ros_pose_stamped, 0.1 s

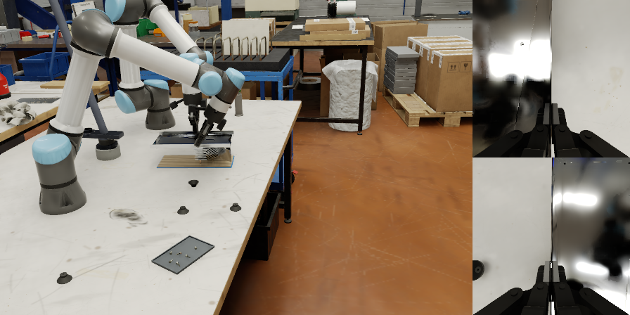R 438 -71 117, -52 -9 -85, -16 99 0, 1. L 377 65 118, 1 -1 -100, -15 99 -2, 1. Camera 982 -1584 703, -24 89 -38, 97 24 -4
right_pose: {position: {x: 0.4381, y: -0.0714, z: 0.1168}, orientation: {x: 0.076, y: -0.959, z: 0.023, w: 0.273}}
right_gripper: {position: 0.0006}
left_pose: {position: {x: 0.3773, y: 0.0646, z: 0.1179}, orientation: {x: -0.075, y: 0.997, z: -0.008, w: 0.005}}
left_gripper: {position: 0.0007}

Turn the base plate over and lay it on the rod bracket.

right_pose: {position: {x: 0.4391, y: -0.0714, z: 0.1156}, orientation: {x: 0.076, y: -0.959, z: 0.025, w: 0.272}}
right_gripper: {position: 0.0000}
left_pose: {position: {x: 0.3774, y: 0.0646, z: 0.1172}, orientation: {x: -0.076, y: 0.997, z: -0.009, w: 0.005}}
left_gripper: {position: 0.0000}
